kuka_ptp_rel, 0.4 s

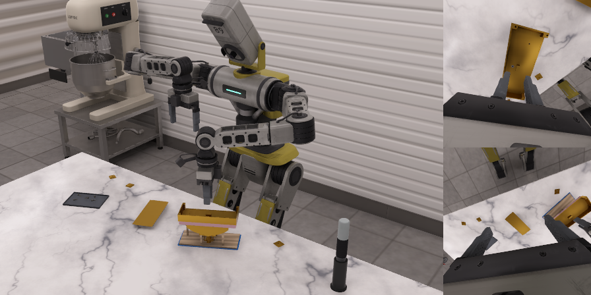R joints 109 21 -83 108 -69 97 -91, 340 -28 322, 0 0 -100, 0 100 0, 110. L joints 94 46 -98 97 -88 84 -4, 469 215 167, 0 0 -100, -82 -58 0, 30. Torso joints 398. Base. Camera 1530 1322 1031, -65 -64 -41, -69 72 -2

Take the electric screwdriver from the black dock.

L: PTP_REL {A1 0.06, A2 0.43, A3 0.02, A4 0.17, A5 -0.01, A6 0.08, A7 0.02}
L: GRIP(57.5)
